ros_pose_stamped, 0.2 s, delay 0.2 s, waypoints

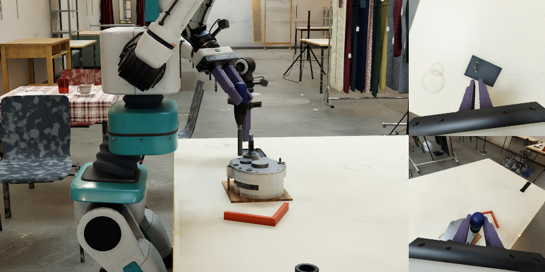R 313 -109 280, 50 -50 -71, -71 -70 0, 34. L 373 396 59, -1 0 -100, 59 -81 -1, 11. Base. Camera 140 -1693 519, 4 98 -21, 100 -4 -1
right_pose: {position: {x: 0.3126, y: -0.1088, z: 0.2796}, orientation: {x: 0.853, y: -0.357, z: 0.352, w: 0.146}}
right_gripper: {position: 0.0342}
left_pose: {position: {x: 0.3729, y: 0.3961, z: 0.0595}, orientation: {x: -0.951, y: -0.310, z: 0.002, w: 0.003}}
left_gripper: {position: 0.0106}
base: {forward: 0.0000, left: 0.0000, turn_left: 0.000}

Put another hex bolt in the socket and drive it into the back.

right_pose: {position: {x: 0.3117, y: -0.1083, z: 0.2801}, orientation: {x: 0.851, y: -0.358, z: 0.354, w: 0.149}}
right_gripper: {position: 0.0242}
left_pose: {position: {x: 0.3728, y: 0.3961, z: 0.0577}, orientation: {x: -0.951, y: -0.310, z: 0.002, w: 0.002}}
left_gripper: {position: 0.0116}
base: {forward: -0.0002, left: 0.0000, turn_left: 0.000}
